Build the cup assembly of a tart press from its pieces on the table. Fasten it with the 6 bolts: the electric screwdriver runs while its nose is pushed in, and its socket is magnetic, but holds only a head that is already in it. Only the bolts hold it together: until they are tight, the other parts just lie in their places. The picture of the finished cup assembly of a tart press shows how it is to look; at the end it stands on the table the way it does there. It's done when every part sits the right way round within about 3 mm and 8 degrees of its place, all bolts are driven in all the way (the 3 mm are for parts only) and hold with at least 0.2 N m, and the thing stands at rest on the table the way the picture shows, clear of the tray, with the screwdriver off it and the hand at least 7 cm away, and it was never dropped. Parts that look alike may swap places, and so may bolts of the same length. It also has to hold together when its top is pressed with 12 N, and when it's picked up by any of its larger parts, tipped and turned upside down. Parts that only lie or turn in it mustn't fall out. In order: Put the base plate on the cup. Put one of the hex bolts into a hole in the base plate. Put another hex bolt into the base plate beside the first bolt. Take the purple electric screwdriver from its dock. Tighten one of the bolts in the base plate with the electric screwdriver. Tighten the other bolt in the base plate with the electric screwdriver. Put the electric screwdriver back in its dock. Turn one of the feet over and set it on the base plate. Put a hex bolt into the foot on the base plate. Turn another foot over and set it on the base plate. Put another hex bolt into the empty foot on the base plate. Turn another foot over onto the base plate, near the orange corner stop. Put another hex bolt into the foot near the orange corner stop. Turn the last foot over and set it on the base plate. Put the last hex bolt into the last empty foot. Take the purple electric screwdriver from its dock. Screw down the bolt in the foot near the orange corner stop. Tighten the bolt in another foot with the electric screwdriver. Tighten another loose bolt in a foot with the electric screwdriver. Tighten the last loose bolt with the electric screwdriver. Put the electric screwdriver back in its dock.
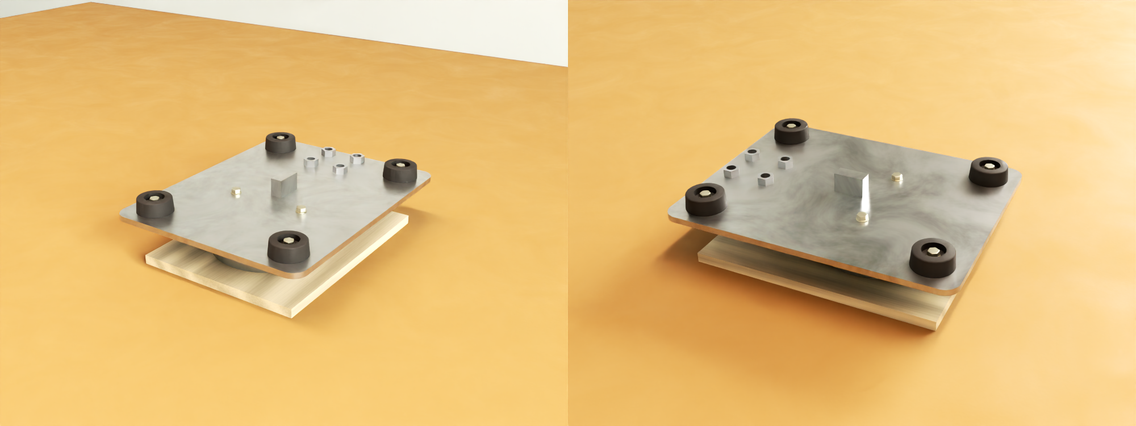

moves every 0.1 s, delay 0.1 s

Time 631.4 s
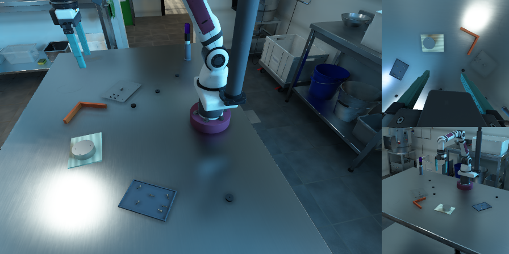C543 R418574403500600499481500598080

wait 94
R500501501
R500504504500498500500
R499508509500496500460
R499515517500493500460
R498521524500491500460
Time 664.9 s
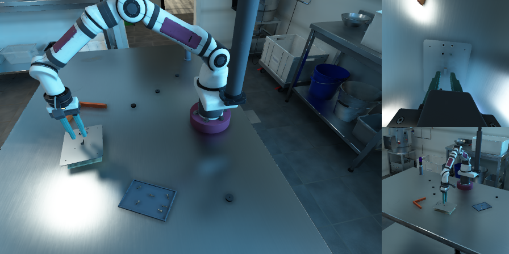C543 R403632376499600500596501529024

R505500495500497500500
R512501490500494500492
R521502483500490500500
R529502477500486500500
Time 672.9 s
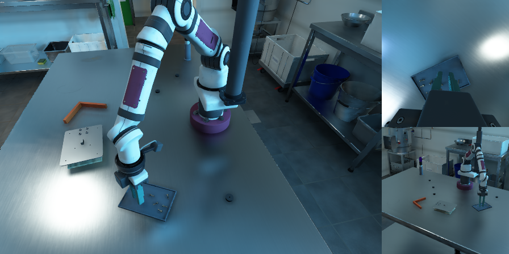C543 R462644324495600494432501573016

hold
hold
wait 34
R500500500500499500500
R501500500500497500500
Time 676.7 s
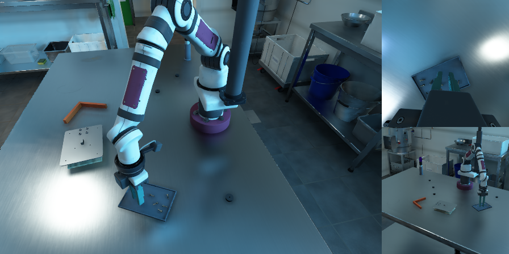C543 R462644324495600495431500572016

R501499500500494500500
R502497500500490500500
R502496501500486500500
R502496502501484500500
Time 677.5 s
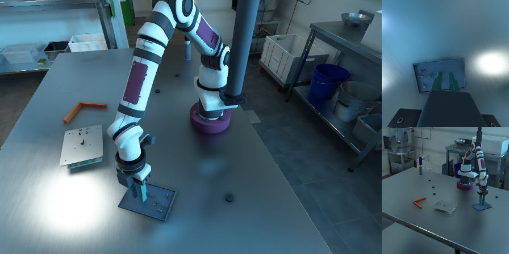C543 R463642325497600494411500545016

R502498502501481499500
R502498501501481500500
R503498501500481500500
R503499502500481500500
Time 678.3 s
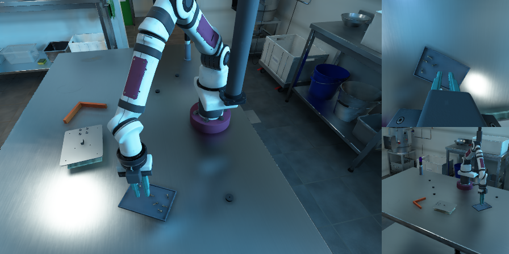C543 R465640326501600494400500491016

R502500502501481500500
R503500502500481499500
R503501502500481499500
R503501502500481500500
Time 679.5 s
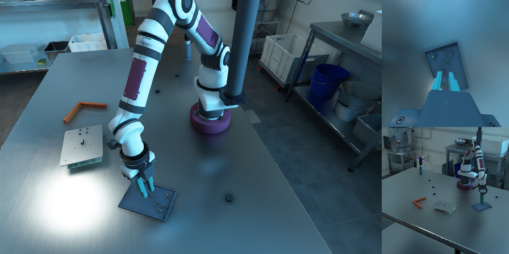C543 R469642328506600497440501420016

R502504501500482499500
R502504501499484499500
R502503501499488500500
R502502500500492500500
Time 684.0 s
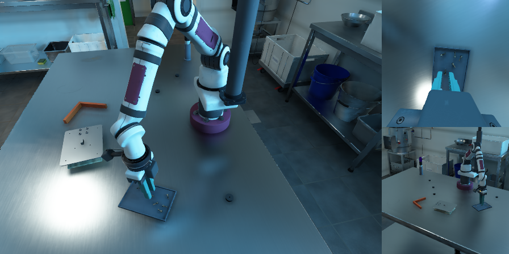C543 R470644329507600499470501405016

R497505501
R498505501
R499505501
R499504500
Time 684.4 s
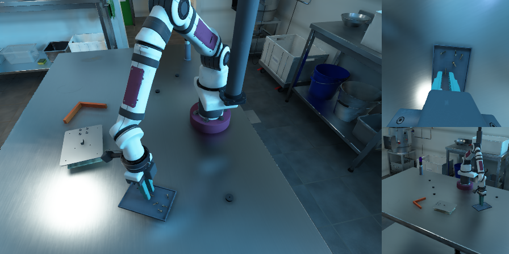C543 R469646330507600499469501405016

R500504500
R500503500
R500503500
R500503500
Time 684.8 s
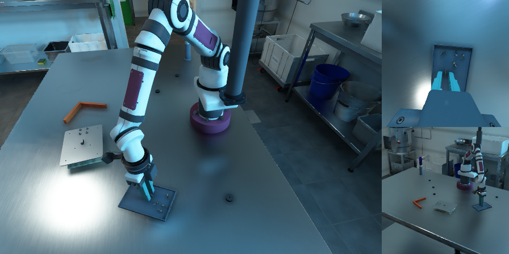C543 R469648330507600499469501405016

R500500500
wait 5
R500500500500500500484
hold
hold
hold
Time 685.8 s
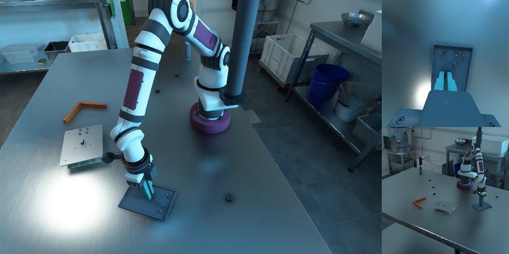C543 R469648330507600499469501405007

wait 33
R500499500
R500497500
R499495500
R499492500
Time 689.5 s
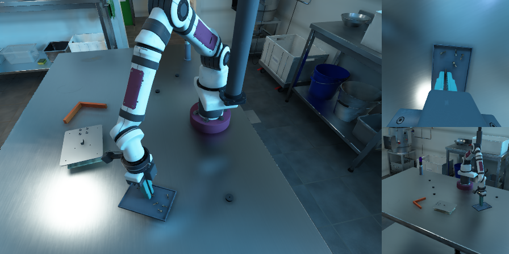C543 R469647330507600499469501405006

R496490503502501501500
R493488506503501503500
R486488511506502506500
R480489516509504508500
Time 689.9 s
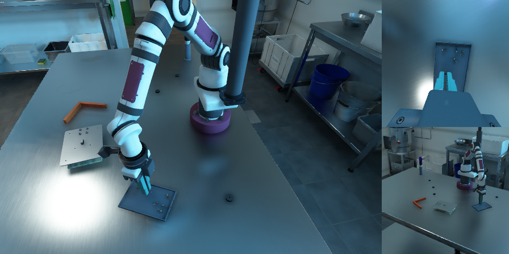C543 R467643331504600501468502405006

R474490520512505511500
R471491522513505514500
R470493523514505515500
R470494523514505515500
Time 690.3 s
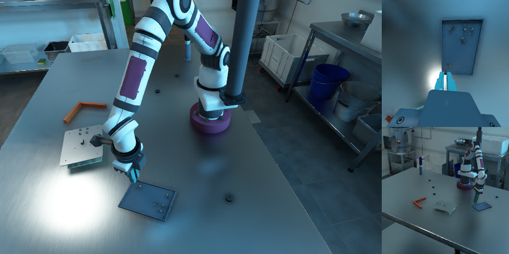C543 R456638340489598517461511409006

R471494521513505516500
R472494520513505516500
R472494520512505517500
R472494520512505517500
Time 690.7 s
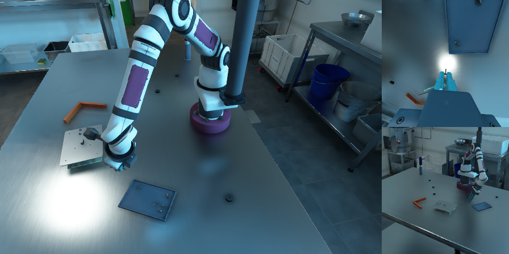C543 R444636348471589535451518415006

R473495520512504517500
R474495519511504517500
R474496518511503518500
R474496519510503518500
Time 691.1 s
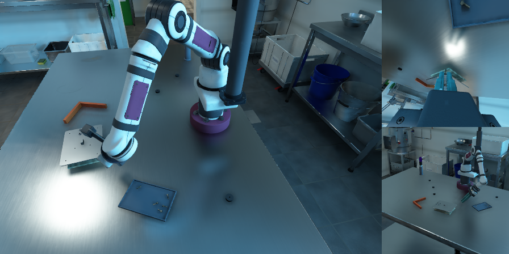C543 R432634357455574550441517421006

R475497520510503518500
R475497521510503519500
R474497520509502519500
R474498519508501519500
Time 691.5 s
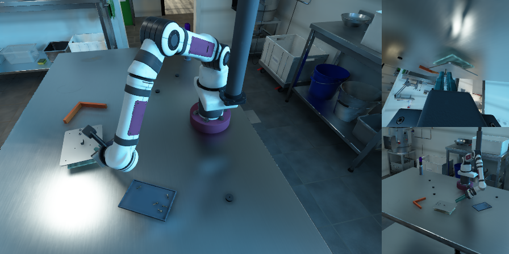C543 R422632365441553561434512426006

R476500518508501518500
R478501516507500517500
R482502513506500514500
R487504509504500510500
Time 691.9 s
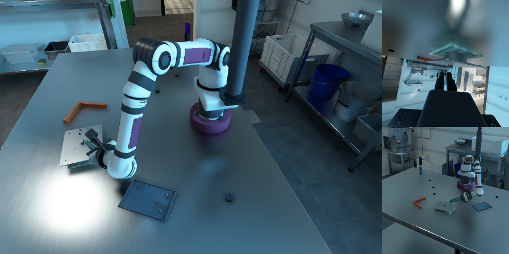C543 R412632372432532566431502428006

R493504506502500506500
R497504502
hold
R500501500
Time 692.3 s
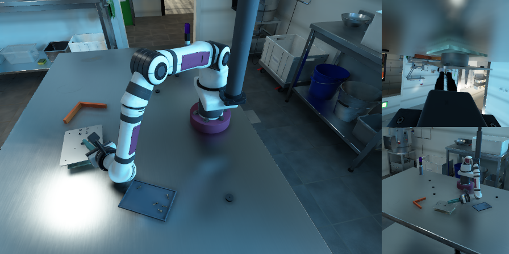C543 R409633374430525567431499428006

hold
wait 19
R500501501501500500500
R501502501
R501503501
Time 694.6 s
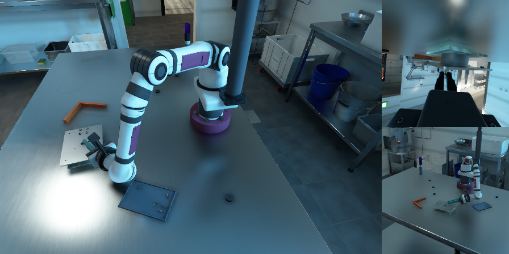C543 R409634374430524567431500428006

R500503500
R500503500
R500503500
hold
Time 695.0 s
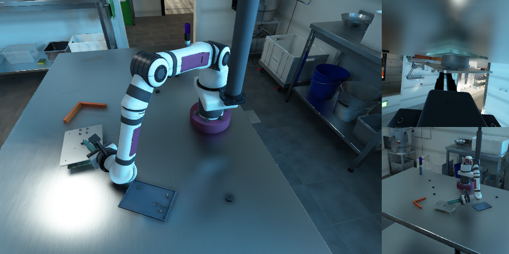C543 R409635374430524567431500428006

R499502500
R500502500
hold
R500502500
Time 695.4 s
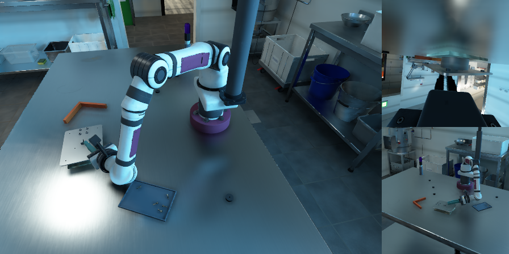C543 R409636374430524567431500428006

hold
R500502500
hold
R500502500
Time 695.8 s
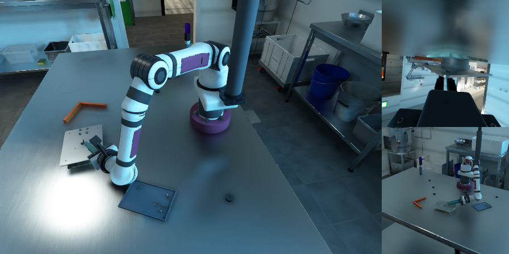C543 R409636374430524567431500428006

hold
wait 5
R500500500500500500515
R500500500500500500504
hold
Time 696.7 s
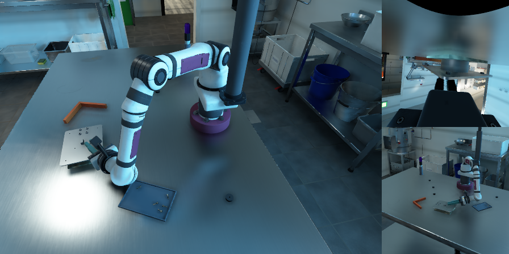C543 R409637374430524567431500428006

R501499499
R502497498500500500506
R505492495
R508488492
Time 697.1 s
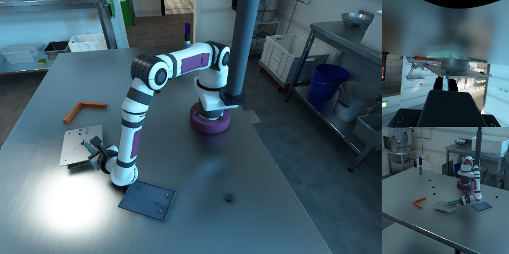C543 R410636374430524567431500428015

R509488492
R507491494
R504495496
hold
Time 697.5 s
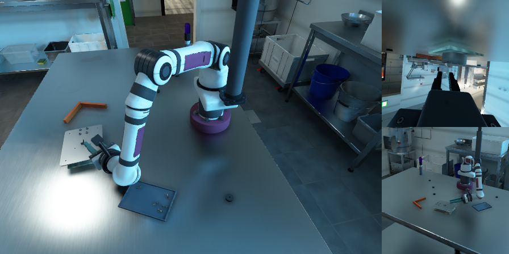C543 R413632371430524567431500428016

R500500500
hold
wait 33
R501500499499501500500
R503500498497502499500
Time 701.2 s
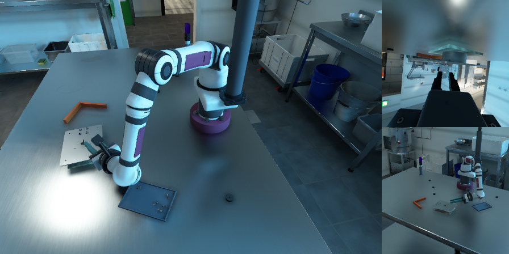C543 R413632370430524567431500428016

R507500496494503498500
R510500494491505498500
R513500491488508498500
R516501490485510497500
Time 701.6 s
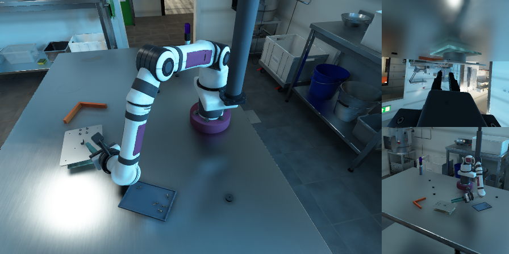C543 R416632369434531568428496431016

R517502490484511497500
R517502490484512497500
R517502490484512497500
R517502490484512498500
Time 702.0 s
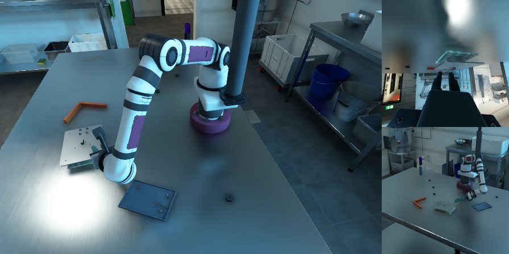C543 R423632365445548568418485445016

R517503490484513498500
R516503489484513498500
R515503489484513498500
R515504489485513499500
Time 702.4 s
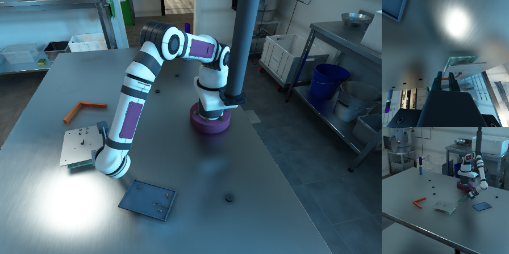C543 R430633360458565564410477464016

R515504489485514499500
R515504489485514499500
R515504489485514499500
R515504489486514499500
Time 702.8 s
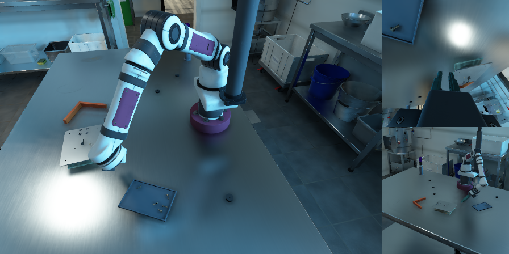C543 R436635356470578555405473488016

R515504489486514500500
R514503488486514500500
R514503488486515499500
R514504489487515499500
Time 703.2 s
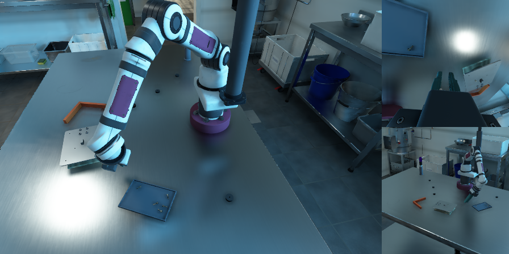C543 R442637351480588543405472512016

R514505490487515500500
R513504489487515500500
R513504489487515499500
R514504489487515500500
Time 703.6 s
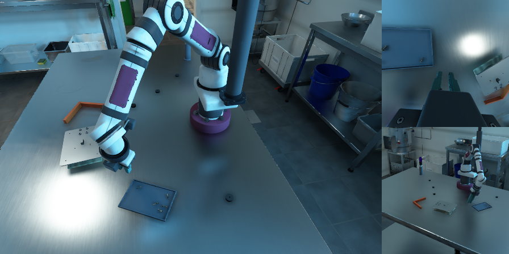C543 R448639347488595529410477537016

R514505489488516500500
R513504489488516500500
R513505489488516499500
R512505489488516499500
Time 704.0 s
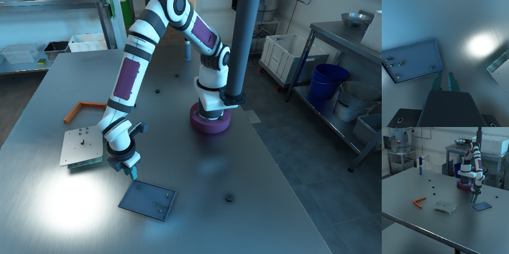C543 R454641342492599514421485560016

R511505490489515500500
R509504491490513500500
R507503493492509500500
R505502495495506499500
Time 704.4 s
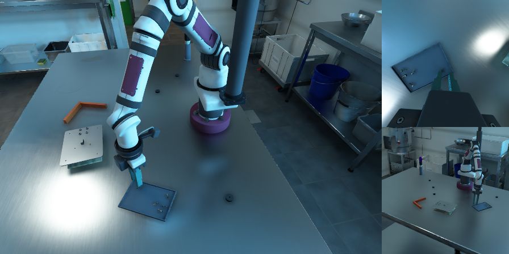C543 R459643338494600500436496577016

R503502498497504499500
R501501499
R500500500500500500500
hold
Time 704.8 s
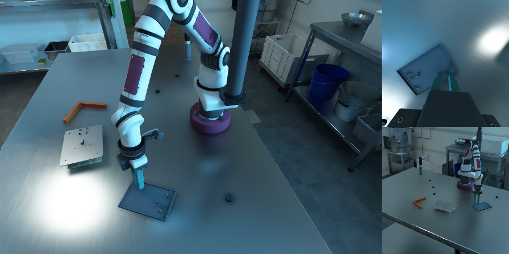C543 R460643337494600495441501581016

hold
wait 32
R500501500500500500484
R501502500501500499500
R501503500502501497500
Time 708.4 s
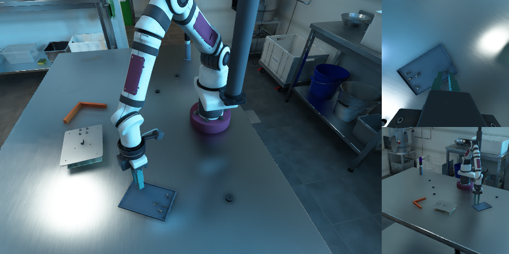C543 R460643337494600495440500580016

R501504500502501496500
R501504501502500497500
R500505501502500498500
R499505501
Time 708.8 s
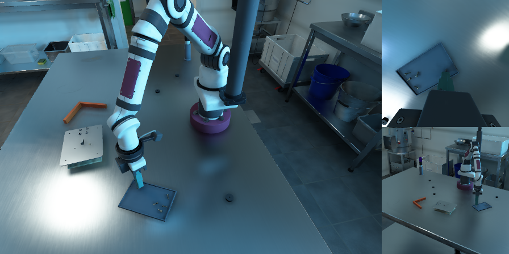C543 R460645337499600498441501581000

R499504500
R498502499
R496502497
R495503497
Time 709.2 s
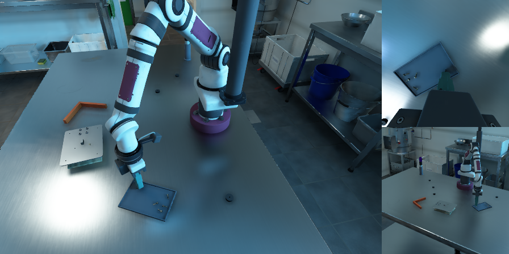C543 R460646337500600499441500581000

R495503496
R496502497
R497501498500500500500
R499499499
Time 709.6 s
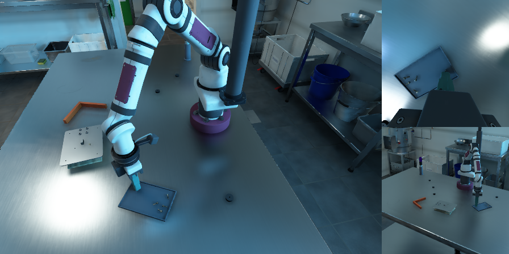C543 R458646335500600499441500581000

R499497500499500501500
R499495500498500503516
R499494500497500504500
R500496499497500504500
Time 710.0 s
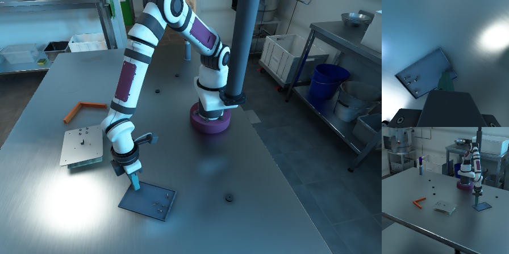C543 R458645335498600498441500581000

hold
R500499500
hold
hold
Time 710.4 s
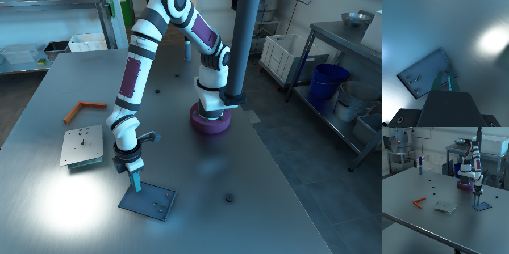C543 R458644335495600495441501581016

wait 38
R501501501
R502502501
R503504501500501500500
R503505501
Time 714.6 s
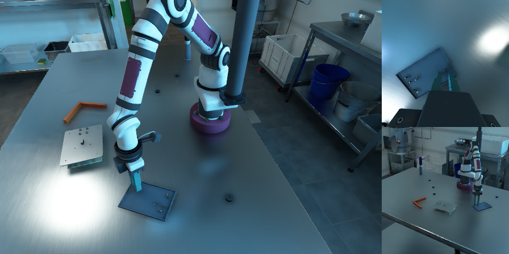C543 R458644335495600496441501581016

R502505501
R501504501
R501504500
R501505500
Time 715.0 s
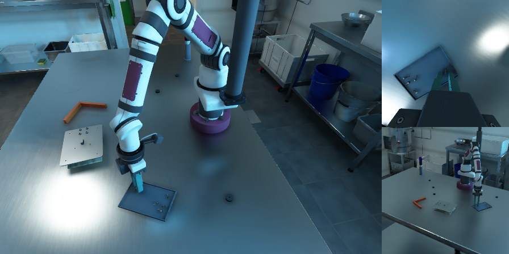C543 R459646336495600496442500581016

R500504500
R500503500
R500503500
R500504500
R500500500
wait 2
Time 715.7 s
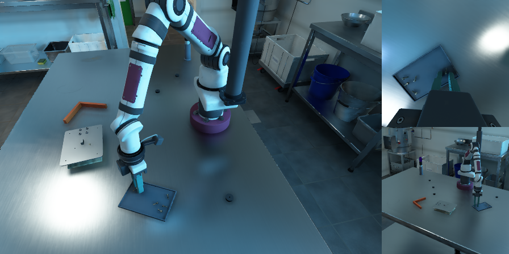C543 R459648336495600496442501581016

hold
hold
hold
R500500500500500500484
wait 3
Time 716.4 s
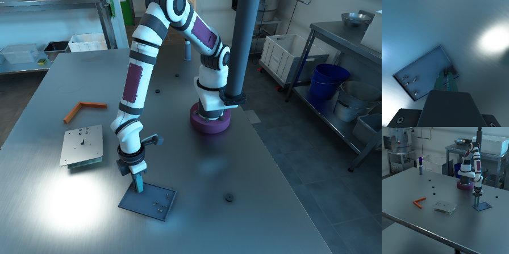C543 R459648336495600496442501581007

hold
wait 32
R500498500
R500496500
R499494500
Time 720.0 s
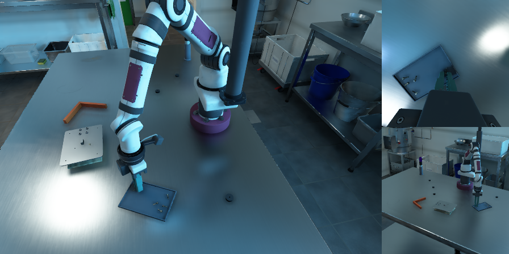C543 R459647336495600496442501581006

R499491500
R498489501501498501500
R496490503503495501500
R492491505506492501500
